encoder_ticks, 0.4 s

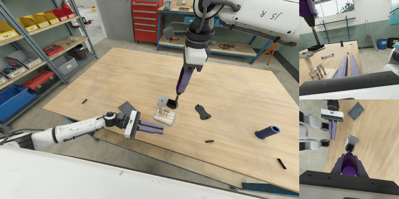R joints 104 21 -90 88 -77 96 -23, 471 -66 289, 0 0 -100, 100 0 0, 37. L joints 22 46 -62 99 -39 41 -107, 341 -10 99, 0 -99 -13, -100 0 0, 11. Torso joints 378. Base. Head 10 51. Camera 145 13 581, 61 11 -78, 17 -98 0
3228,2287,1027,3046,1168,3137,1791,37,2301,2569,1347,3178,1608,2517,825,11,378,0,0,2048,2162,2633

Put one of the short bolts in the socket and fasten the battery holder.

3225,2286,1026,3048,1165,3133,1792,0,2301,2569,1347,3178,1608,2517,824,11,379,0,0,2048,2160,2633
